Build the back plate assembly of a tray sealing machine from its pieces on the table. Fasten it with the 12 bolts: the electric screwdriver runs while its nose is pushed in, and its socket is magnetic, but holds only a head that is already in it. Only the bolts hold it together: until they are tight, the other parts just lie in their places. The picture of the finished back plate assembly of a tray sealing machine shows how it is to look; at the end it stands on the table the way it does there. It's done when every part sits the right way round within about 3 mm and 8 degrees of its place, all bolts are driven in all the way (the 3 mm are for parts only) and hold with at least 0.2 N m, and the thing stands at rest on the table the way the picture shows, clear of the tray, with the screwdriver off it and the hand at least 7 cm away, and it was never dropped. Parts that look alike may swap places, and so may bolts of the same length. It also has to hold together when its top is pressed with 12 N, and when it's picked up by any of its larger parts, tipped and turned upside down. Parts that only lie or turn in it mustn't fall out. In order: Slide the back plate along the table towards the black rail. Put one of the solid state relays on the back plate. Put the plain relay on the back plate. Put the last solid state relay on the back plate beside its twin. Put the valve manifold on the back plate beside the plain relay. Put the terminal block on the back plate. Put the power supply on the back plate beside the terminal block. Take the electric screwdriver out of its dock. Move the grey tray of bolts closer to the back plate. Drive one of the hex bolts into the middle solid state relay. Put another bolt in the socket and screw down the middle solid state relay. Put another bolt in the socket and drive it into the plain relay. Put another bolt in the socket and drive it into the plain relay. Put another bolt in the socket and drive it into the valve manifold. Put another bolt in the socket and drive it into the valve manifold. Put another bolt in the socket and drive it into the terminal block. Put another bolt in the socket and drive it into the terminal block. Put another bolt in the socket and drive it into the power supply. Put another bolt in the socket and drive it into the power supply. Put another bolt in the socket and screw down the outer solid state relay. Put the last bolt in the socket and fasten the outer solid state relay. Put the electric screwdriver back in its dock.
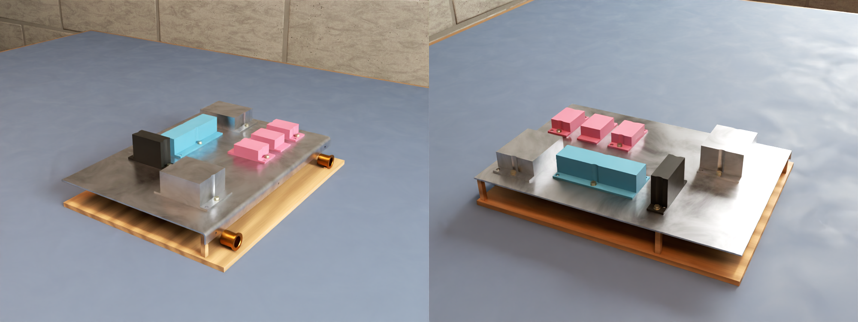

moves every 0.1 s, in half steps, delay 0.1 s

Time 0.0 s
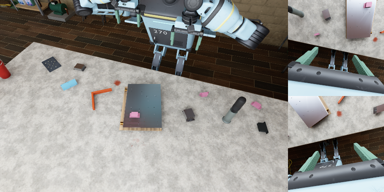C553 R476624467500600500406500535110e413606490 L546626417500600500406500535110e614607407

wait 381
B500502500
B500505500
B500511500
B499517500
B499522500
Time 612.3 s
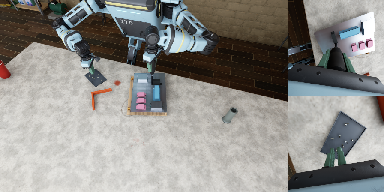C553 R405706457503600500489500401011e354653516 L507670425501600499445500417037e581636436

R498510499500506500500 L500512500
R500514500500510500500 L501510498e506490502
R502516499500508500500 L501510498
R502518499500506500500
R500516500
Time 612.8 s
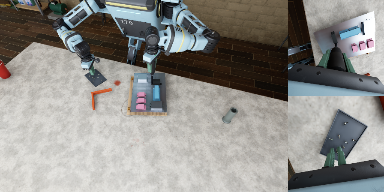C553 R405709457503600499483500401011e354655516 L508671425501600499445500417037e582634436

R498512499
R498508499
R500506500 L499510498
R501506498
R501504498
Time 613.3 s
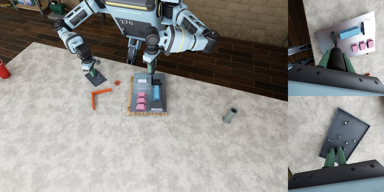C553 R404712457502600499482500402011e355656517 L508671425501600499445500417037e581634436

hold
R501504498500500500496
L500508500
hold
hold
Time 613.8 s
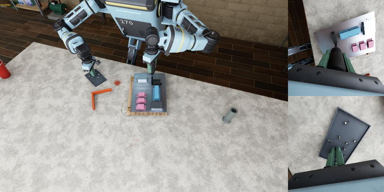C553 R404712457502600499482500402004e355656517 L507671425501600499445500417037e581634436

L501508498
hold
hold
R498504499 L501510498
R496502499
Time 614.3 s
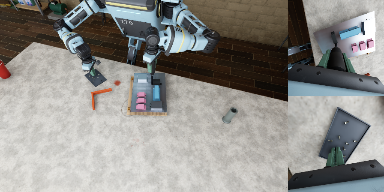C553 R404712457502600499482500402004e355656517 L508671425501600499445500417037e582634436

R494502500
R494502500
R494502500
L500508500
R498502501
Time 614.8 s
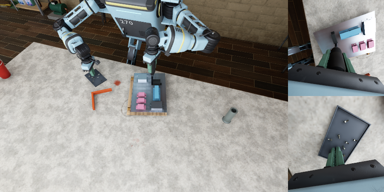C553 R403712457503600499482500402004e354656517 L508672425500600499445500417037e582634436

hold
hold
R498502499500500500495
hold
hold
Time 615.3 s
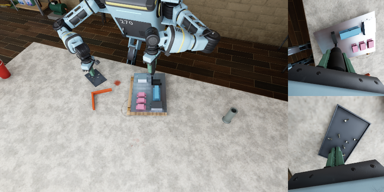C553 R403712457502600499482500402003e354656518 L508672425500600499445500416037e582634436

hold
hold
hold
hold
hold
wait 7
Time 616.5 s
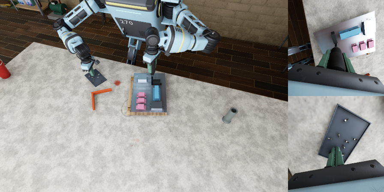C553 R403712457502600499482500402002e354656518 L508672425501600499445500417037e582634436

hold
hold
hold
hold
hold
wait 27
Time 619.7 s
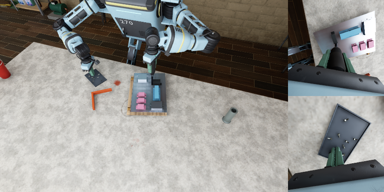C553 R403712457502600499482500402002e354656518 L508672425501600499445500417037e582634436

hold
hold
hold
hold
hold
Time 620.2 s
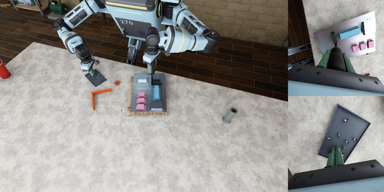C553 R403712457502600499482500402002e354656518 L508672425501600499445500417037e582634436

hold
hold
hold
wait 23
R501498498
R502494499500502500500 L500504500
